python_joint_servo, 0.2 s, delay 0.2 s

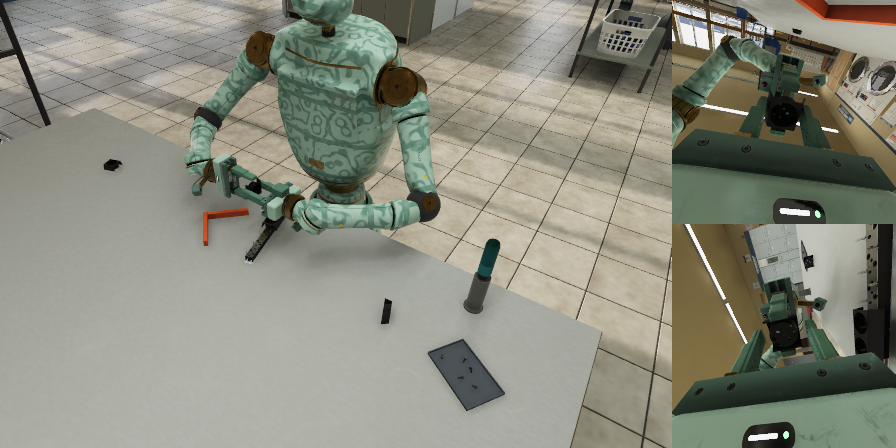R joints 36 36 -46 104 142 -52 21, 440 -11 149, 1 100 0, 0 0 -100, 58. L joints 38 35 -48 103 141 -52 -69, 441 -4 149, -1 -100 0, 100 -1 0, 45. Torso joints 257. Base. Camera 1176 735 866, -65 -42 -63, -56 83 3
right.servo_j([0.634, 0.634, -0.801, 1.813, 2.471, -0.911, 0.367])
right.gripper.move(0.058)
left.servo_j([0.670, 0.603, -0.844, 1.793, 2.466, -0.901, -1.202])
left.gripper.move(0.045)
torso.move(0.257)
base.move(0.000, 0.000, 0.000)

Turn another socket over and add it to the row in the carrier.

right.servo_j([0.627, 0.648, -0.789, 1.816, 2.488, -0.926, 0.363])
left.servo_j([0.665, 0.621, -0.833, 1.802, 2.476, -0.912, -1.202])
left.gripper.move(0.035)
